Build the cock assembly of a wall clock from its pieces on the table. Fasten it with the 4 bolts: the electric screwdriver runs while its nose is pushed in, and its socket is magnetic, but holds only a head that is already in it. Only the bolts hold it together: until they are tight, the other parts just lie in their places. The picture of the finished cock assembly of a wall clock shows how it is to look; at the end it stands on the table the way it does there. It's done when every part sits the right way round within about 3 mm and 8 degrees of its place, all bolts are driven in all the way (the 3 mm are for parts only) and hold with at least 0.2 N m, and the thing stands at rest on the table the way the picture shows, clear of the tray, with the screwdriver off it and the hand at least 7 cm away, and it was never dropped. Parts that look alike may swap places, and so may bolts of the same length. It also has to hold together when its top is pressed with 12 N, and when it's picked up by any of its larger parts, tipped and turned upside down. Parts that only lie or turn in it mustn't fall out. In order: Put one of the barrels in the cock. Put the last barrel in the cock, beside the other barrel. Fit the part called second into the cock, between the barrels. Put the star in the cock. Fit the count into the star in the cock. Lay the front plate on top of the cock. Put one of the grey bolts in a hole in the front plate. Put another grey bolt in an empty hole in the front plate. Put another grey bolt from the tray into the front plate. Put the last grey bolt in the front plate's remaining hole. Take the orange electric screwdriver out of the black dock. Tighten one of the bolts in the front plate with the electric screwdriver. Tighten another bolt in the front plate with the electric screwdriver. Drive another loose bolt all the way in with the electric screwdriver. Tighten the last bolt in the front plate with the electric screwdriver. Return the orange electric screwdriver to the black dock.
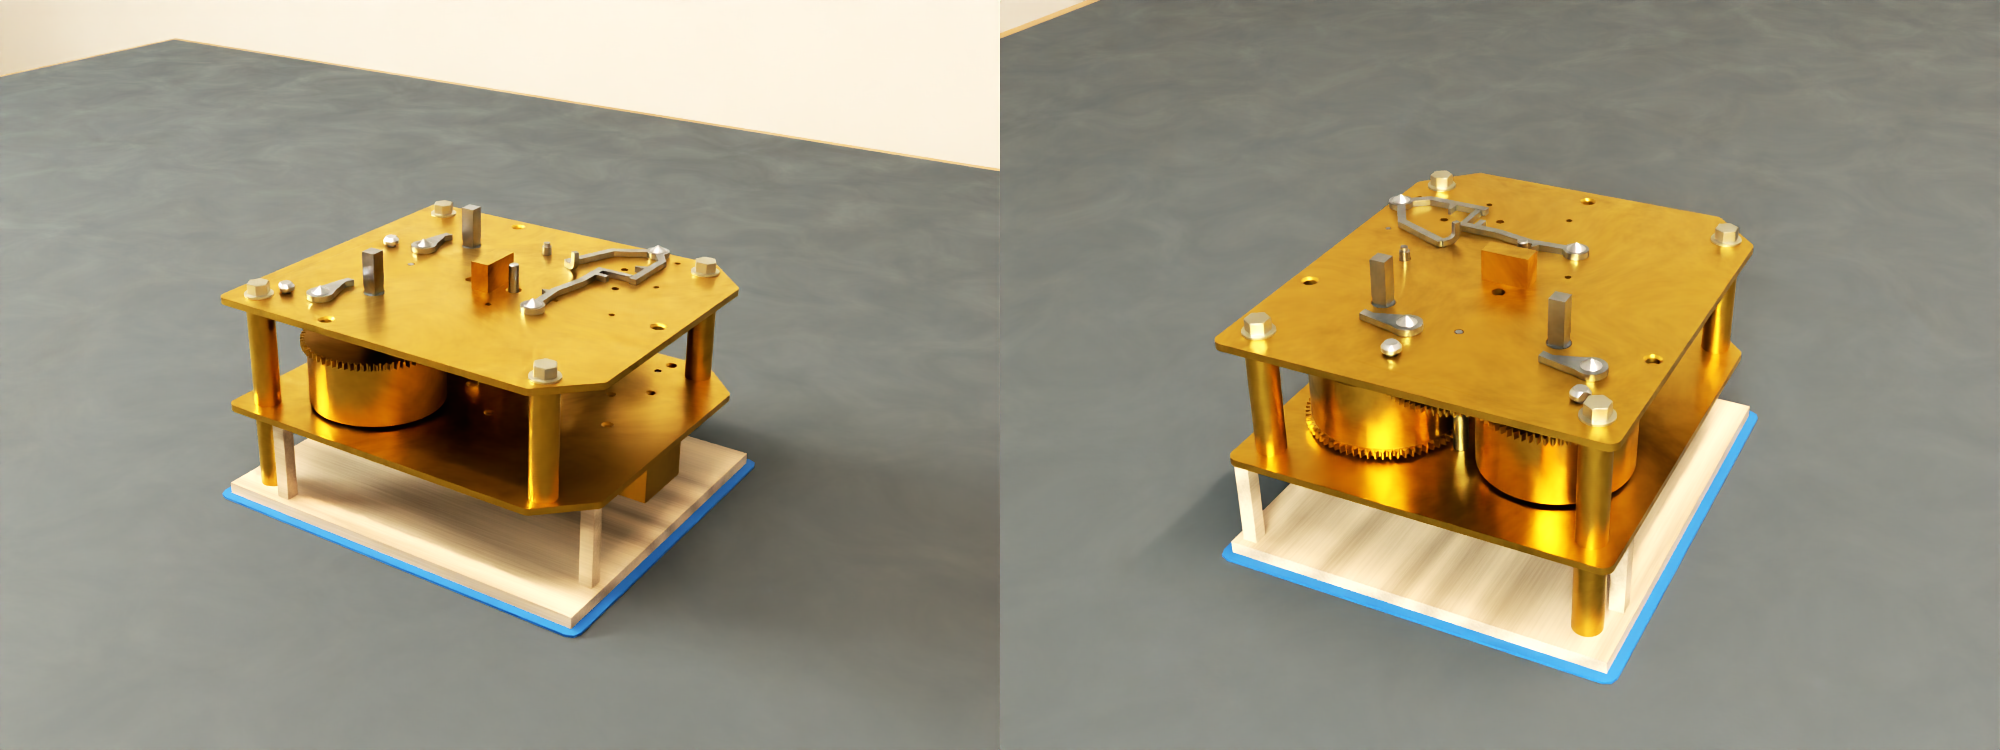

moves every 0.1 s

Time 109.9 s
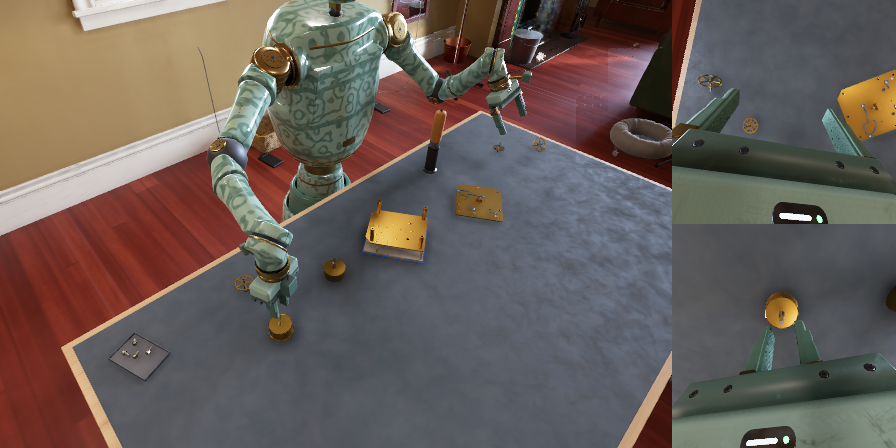C542 R468695392501600502546498589028e438636457 L646674561545585473427518434110e598672623

L485519510504499509500e513477536
L487516511504499508500e509480527
L490512510503499506500e506485519
L494507506501499504500
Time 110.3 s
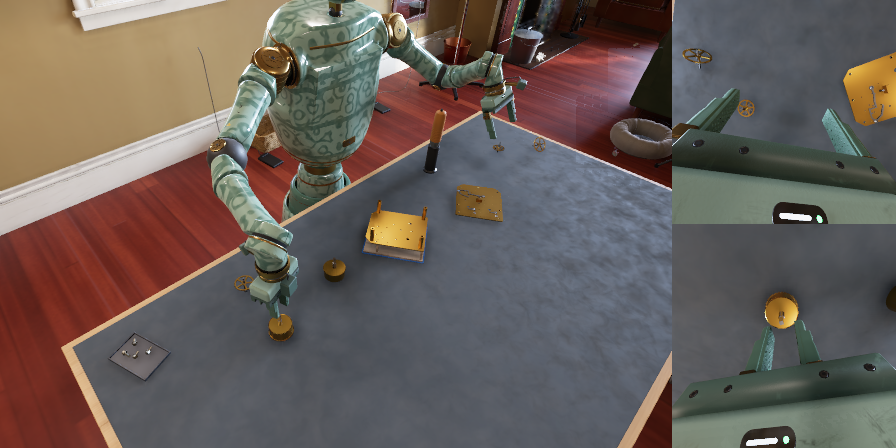C542 R468695392501600502546498589028e438636457 L641680565538590478427514433110e602664635

hold
L499500501
hold
hold
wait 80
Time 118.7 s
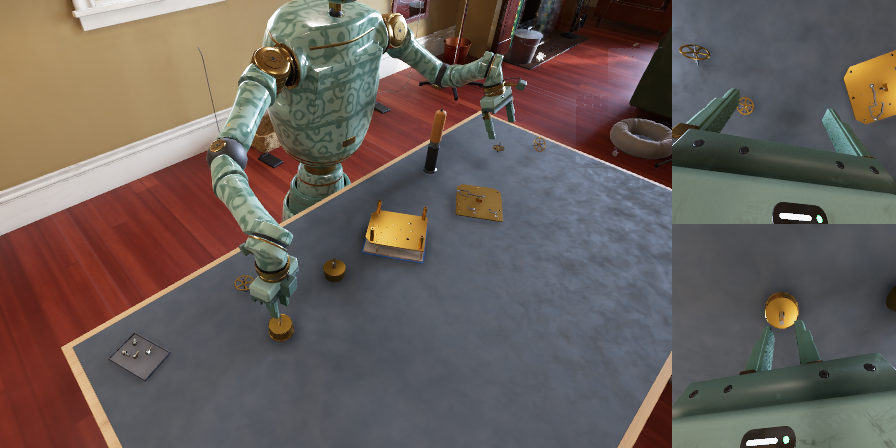C542 R468695392501600502546498589028e438636457 L641680566537590478427513433110e602664636

R499503500500499500494
R498509499499496500500
R497514499499495500496
R498515499
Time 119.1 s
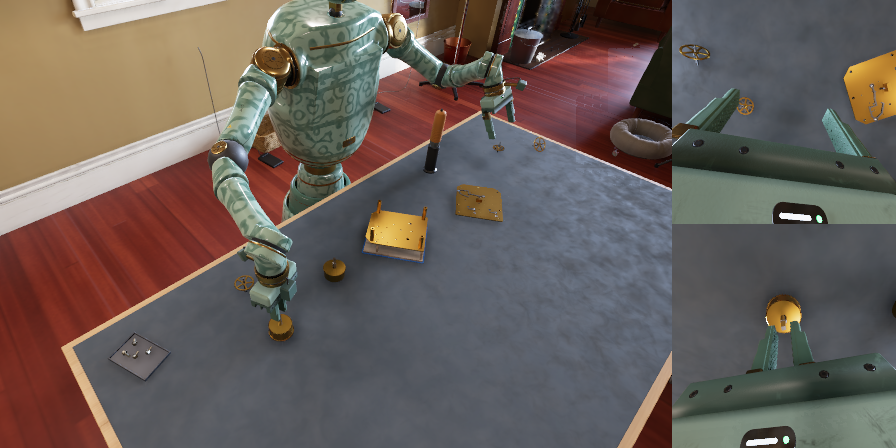C542 R467700392501600501542499591018e438638457 L641680566537590478427513433110e602664636

R500513499500499500497
R500512499
R500509500
hold
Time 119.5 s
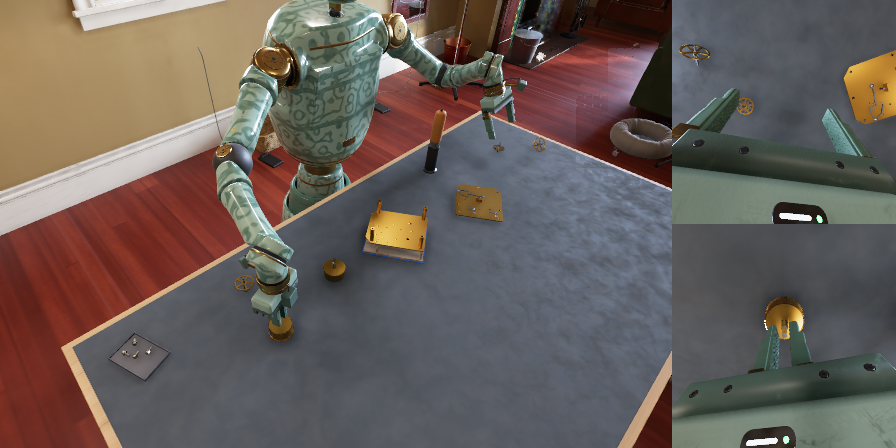C542 R467704391501600501542499591015e441640457 L641680566537590478427513433110e602664636

hold
hold
R500500500500500500485 L500500500
hold
hold
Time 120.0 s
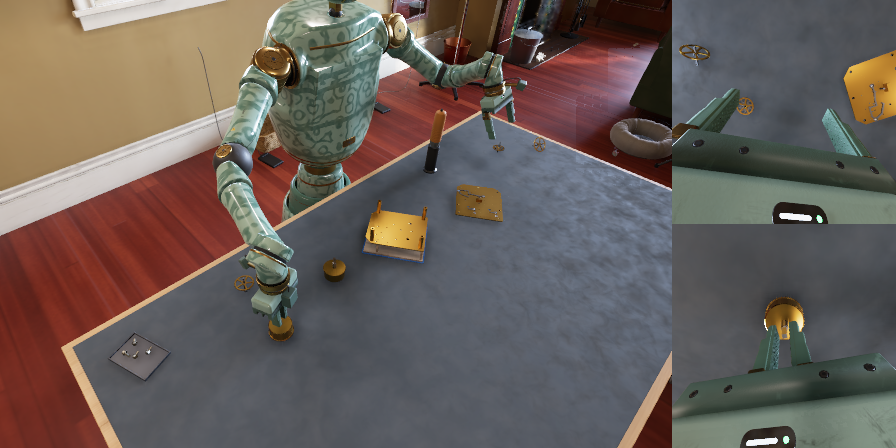C542 R467704391501600501542499591015e441640457 L641680566537590478427513433110e602664636

hold
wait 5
R499500500
hold
hold
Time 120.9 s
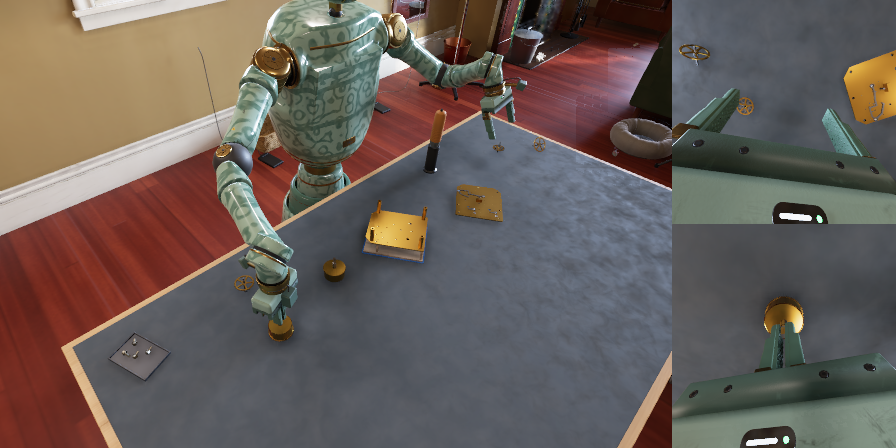C542 R467704391501600501542498591005e441640457 L641680566537590478427513433110e602664636

hold
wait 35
R500494500
R500484501
R504475504500504500500
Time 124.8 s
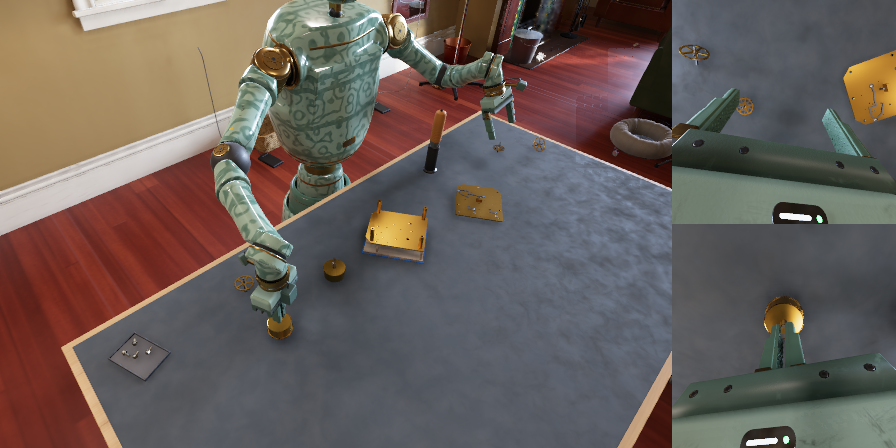C542 R467700391500600501542499591005e439639457 L641680565537590478427513433110e602664636

R510472508500510500500
R517472513500517500500
R524473517500525500500
R528474521500530500500
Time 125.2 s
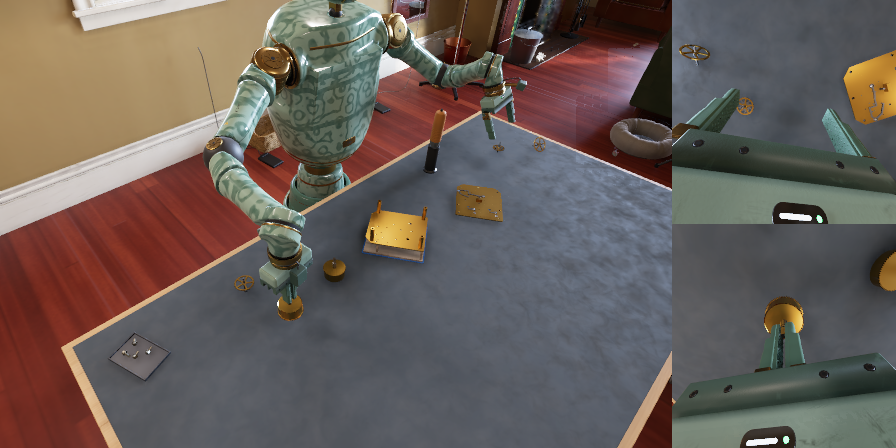C542 R475689397500600500567500575005e436635457 L641680565537590478427513433110e602664636

R532475523500532499500
R533477524501532499500
R532479524501531499500
R531480524500531499500
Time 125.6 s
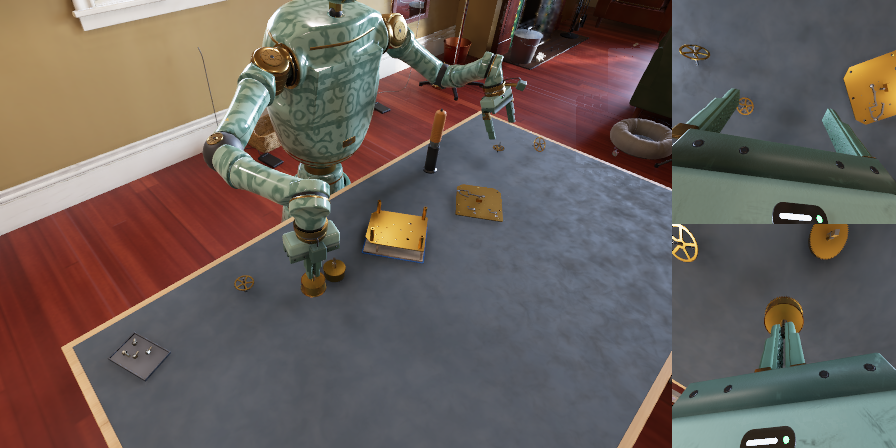C542 R488680408500600500593500537005e437632456 L641680565537590478427513433110e602664636

R531481524500532499500
R531482523501532500500
R531484521501531500500
R526488518500526499500
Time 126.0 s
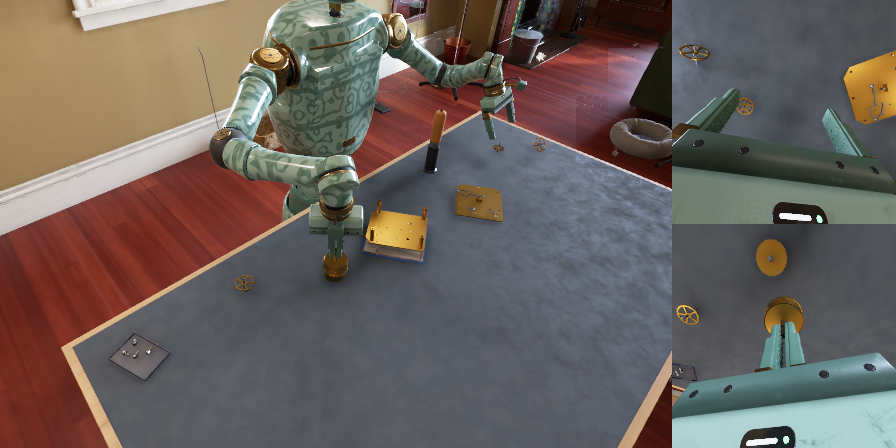C542 R501674417500600500600500493005e442628454 L641680566537590478427513433110e602664636

R519491514500519499500
R510494509501511499500
R504497504500505500500
R501499502500501500500
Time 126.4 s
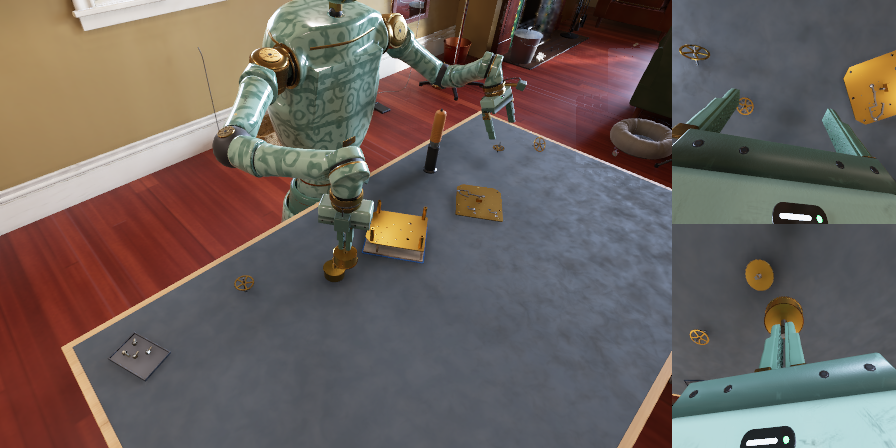C542 R505672420500600500598500478005e444627454 L641680566537590478427513433110e602664636

hold
hold
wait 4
B500502500
B500508500
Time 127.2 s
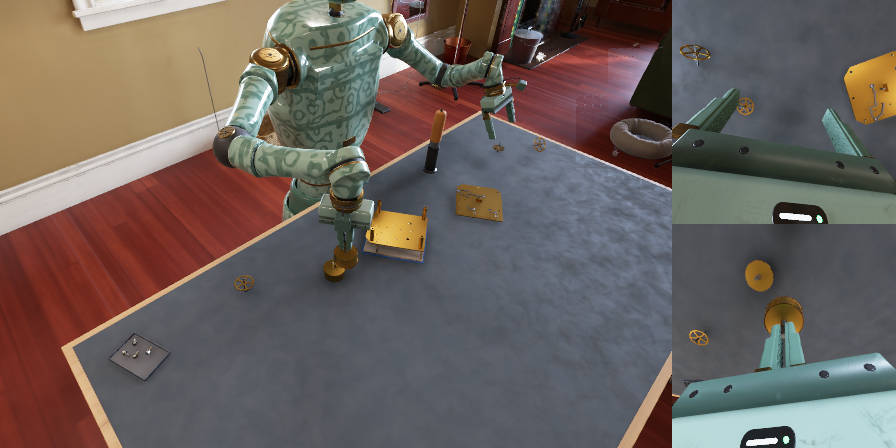C542 R506672421501600500598500479005e444627454 L641680566537590478427514433110e602664636

B500519499
B501531499
B501540499
B501548498
